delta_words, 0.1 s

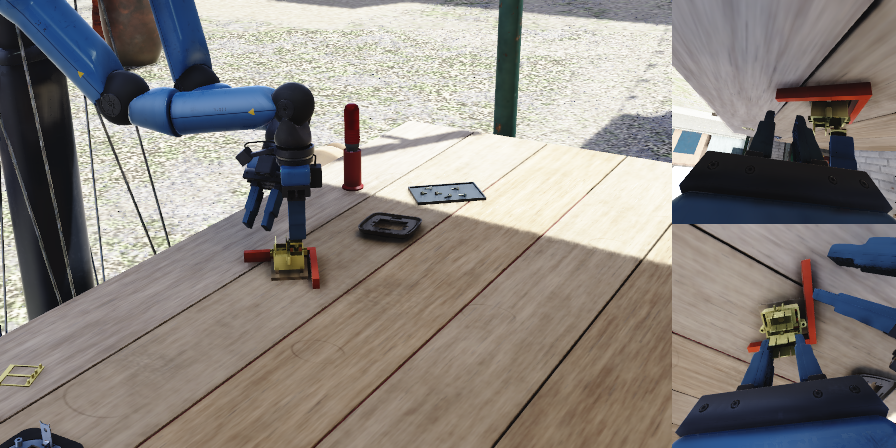R -82 660 1527, 0 100 -6, -7 6 100, 32. L -157 671 1589, -27 71 -65, 92 0 -38, 27. Base. Camera 740, -1 39 92, 100 2 0

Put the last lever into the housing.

R left 1 down 5 close 32 B500500500
